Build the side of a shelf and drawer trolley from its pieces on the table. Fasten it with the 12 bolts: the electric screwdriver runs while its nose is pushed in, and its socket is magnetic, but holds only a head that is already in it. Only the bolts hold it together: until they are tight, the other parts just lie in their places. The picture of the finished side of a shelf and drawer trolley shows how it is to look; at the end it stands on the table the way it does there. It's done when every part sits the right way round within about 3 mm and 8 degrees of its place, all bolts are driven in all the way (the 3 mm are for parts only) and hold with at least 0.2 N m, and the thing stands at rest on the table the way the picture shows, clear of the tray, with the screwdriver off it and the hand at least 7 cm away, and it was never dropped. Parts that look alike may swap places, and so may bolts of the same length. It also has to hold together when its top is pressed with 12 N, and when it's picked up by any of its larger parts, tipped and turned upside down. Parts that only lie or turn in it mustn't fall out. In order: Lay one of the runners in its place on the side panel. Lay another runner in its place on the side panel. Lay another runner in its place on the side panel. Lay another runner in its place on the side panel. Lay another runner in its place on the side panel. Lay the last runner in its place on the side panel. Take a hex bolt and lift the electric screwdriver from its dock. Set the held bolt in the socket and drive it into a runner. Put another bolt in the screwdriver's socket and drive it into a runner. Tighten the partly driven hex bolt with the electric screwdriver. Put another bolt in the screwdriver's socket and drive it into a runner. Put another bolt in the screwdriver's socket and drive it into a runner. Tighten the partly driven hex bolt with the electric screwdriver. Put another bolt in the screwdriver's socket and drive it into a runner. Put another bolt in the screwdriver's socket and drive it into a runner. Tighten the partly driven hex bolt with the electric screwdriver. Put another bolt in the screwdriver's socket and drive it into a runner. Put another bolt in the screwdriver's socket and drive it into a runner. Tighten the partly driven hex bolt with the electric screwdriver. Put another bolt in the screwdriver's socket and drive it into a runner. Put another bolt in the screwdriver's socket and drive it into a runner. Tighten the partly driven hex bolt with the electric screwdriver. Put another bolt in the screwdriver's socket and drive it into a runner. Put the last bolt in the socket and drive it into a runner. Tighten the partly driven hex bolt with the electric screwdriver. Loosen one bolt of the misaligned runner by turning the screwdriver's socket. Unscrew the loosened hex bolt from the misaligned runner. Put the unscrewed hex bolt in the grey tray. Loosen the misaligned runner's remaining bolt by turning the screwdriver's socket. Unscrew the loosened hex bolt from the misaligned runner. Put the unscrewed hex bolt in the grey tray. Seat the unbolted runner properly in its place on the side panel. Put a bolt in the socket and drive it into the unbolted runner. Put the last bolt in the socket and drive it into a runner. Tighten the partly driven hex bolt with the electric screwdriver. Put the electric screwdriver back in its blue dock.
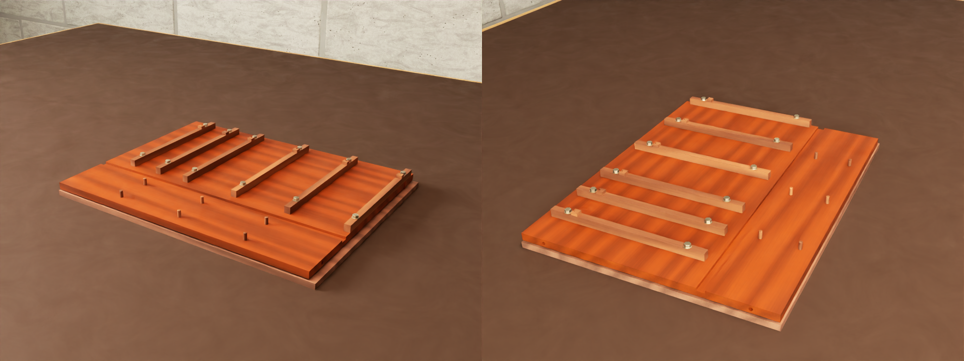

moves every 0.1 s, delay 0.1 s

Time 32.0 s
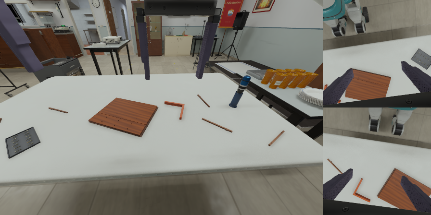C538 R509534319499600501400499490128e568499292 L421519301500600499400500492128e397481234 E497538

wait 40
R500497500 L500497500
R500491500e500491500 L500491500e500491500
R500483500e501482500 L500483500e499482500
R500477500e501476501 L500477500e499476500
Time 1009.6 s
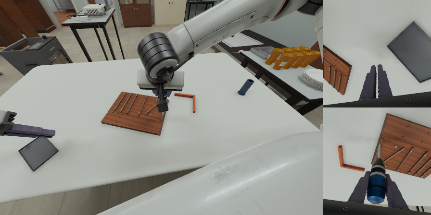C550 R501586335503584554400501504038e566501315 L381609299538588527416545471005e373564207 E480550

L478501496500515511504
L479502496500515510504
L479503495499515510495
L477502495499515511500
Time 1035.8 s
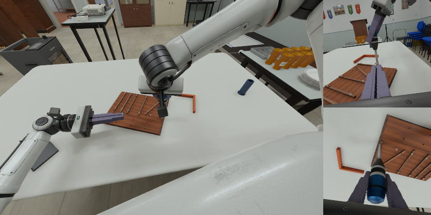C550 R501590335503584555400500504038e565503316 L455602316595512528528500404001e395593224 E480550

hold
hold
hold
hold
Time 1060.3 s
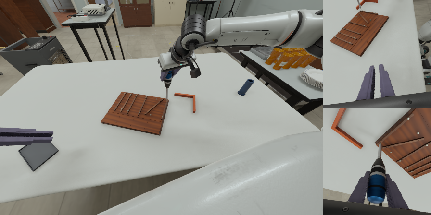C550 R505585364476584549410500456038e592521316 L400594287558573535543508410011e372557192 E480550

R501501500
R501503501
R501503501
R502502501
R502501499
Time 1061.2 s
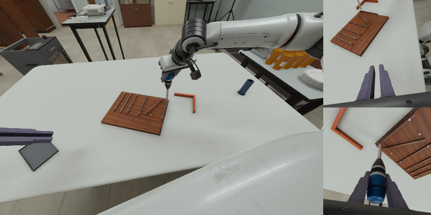C550 R506587364476584549410500456038e593522316 L400594287558573535543508410011e372557192 E480550

R501501502
hold
R501502500
R501502499
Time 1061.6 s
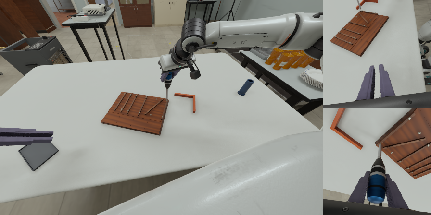C550 R505587365476584549410500456038e593522316 L400594287558573535543508410011e372557193 E480550

R500503499
hold
hold
hold
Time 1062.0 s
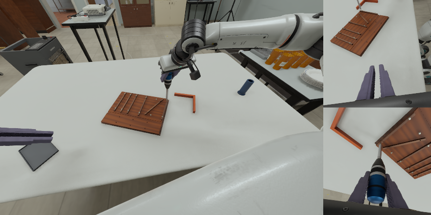C550 R505587365476584549410500456038e593522316 L400594287558573535543508410011e372557193 E480550

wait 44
R501501499
R501500498
hold
R498500500
R498498502
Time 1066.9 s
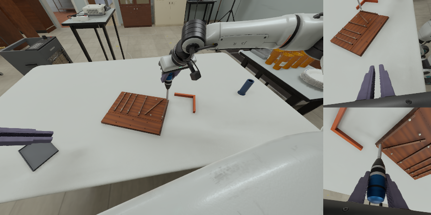C550 R506588364476584549410500456038e593522316 L400594287558573534543508410011e372557192 E480550

R500498503
R502498501
R503498499
R501498498
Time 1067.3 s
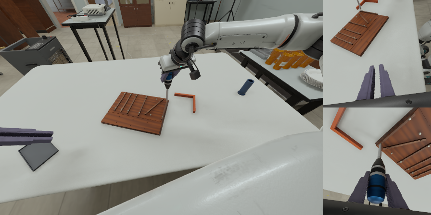C550 R506588365476584548410500456038e592522316 L400594287558573535543508410011e372557192 E480550

R498499499
R498500499
R499501500
hold
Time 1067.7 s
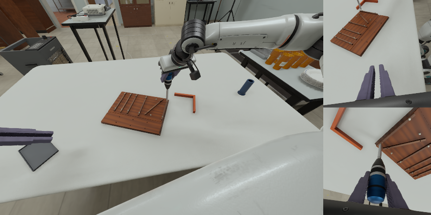C550 R505588365476584549410500456038e592522316 L400594287558573535543508410011e372557192 E480550

hold
hold
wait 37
R500501499
R499503500
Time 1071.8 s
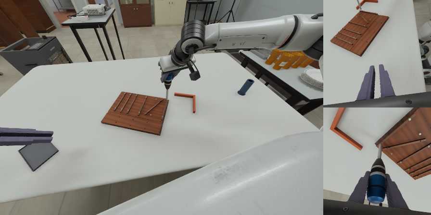C550 R505588365476584549410500456038e592522316 L400594287558573535543508410011e372557192 E480550

R499504500
R500502501
R502501501
R503502500
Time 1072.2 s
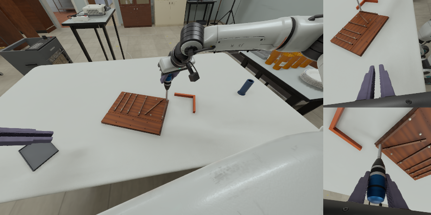C550 R505589365476584549410500456038e592523316 L400594287558573535543508410011e372557193 E480550

R502502498
hold
R499502499
R498501501
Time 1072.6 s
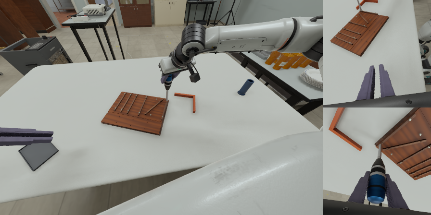C550 R505589365476584549410500456038e593523316 L400594287558573535543508410011e372557193 E480550

R500501502
R502500502
R503501500
R503501498
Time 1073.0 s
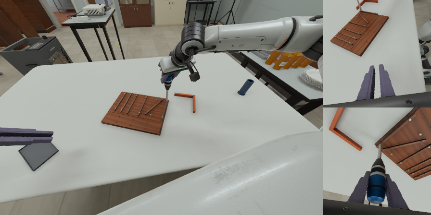C550 R506589365475584548410499456038e593523316 L400594287559573535543508410011e372557192 E480550

R500501498
R498501500
hold
hold
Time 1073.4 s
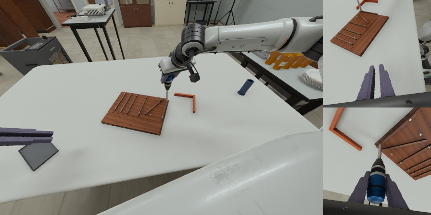C550 R505589365476584549410500456038e593523316 L400594287558573535543508410011e372557193 E480550

R501500500
hold
hold
hold
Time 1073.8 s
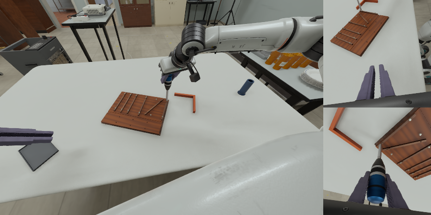C550 R505589365476584549410500456038e593523316 L400594287558573535543508410011e372557192 E480550

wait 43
R500502500
R500503500
R500505500
R500507499
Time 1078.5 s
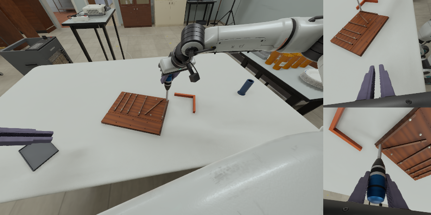C550 R505590365476584549410500456038e593523316 L400594287558573535543508410011e372557193 E480550

hold
R500506500
hold
R500505500
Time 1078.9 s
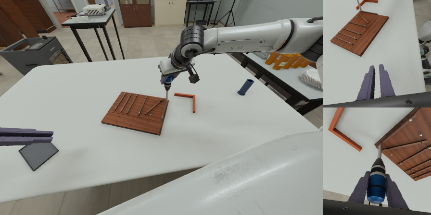C550 R505590365476584549410500456038e592524316 L400594287558573535543508410011e372557193 E480550

hold
R500505500
hold
hold
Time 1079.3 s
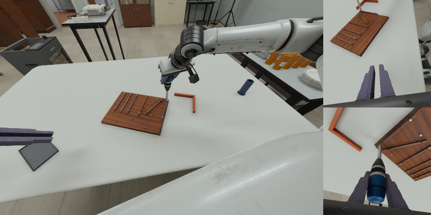C550 R505590365476584549410500456038e592524316 L400594287558573535543508410011e372557193 E480550

hold
R501505500
hold
hold
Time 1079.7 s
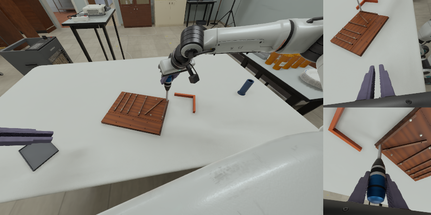C550 R505591365476584549410500456038e592524316 L400594287558573535543508410011e372557193 E480550

hold
hold
R500505500
hold
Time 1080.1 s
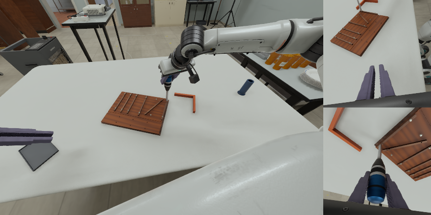C550 R505591365476584549410500456038e592524316 L400594287558573535543508410011e372557193 E480550

hold
R501505500
hold
hold
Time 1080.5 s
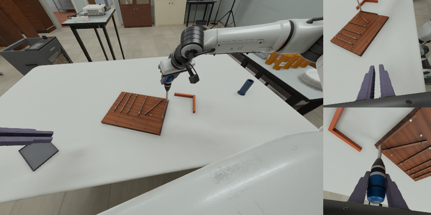C550 R505591365476584549410500456038e592524316 L400594287558573535543508410011e372557193 E480550

hold
R500505500
hold
R500505501
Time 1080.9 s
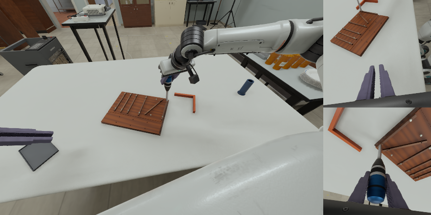C550 R505591365476584549410500456038e592524316 L400594287558573535543508410011e372557193 E480550

hold
hold
hold
R501505500
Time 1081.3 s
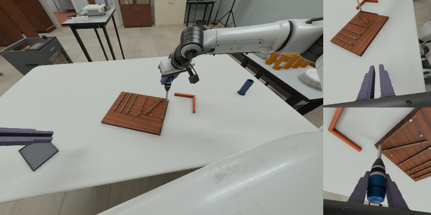C550 R505591365476584549410500456038e592524317 L400594287558573535543508410011e372557193 E480550

hold
hold
R500505500
hold
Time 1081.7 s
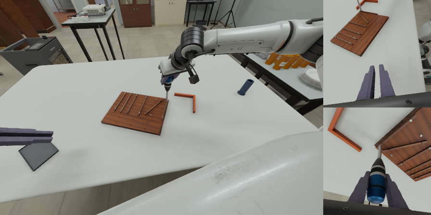C550 R505591365476584549410500456038e592524316 L400594287558573535543508410011e372557193 E480550

R500505500
hold
hold
hold
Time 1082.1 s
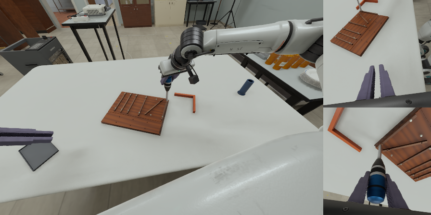C550 R505591365476584549410500456038e592524317 L400594287558573535543508410011e372557193 E480550

R500505500
hold
hold
hold
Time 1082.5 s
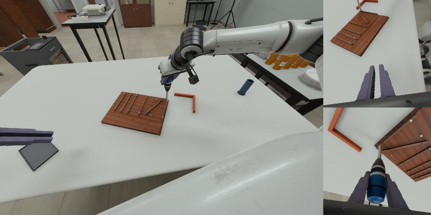C550 R505592365476584549410500456038e592524317 L400594287558573535543508410011e372557193 E480550

hold
hold
hold
hold
